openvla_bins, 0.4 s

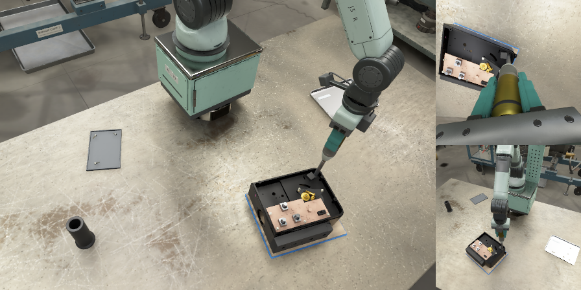R 288 -12 795, -7 60 79, 64 -58 50, 33. Camera 829, 8 -60 -80

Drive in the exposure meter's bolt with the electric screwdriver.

128 129 130 128 128 128 63
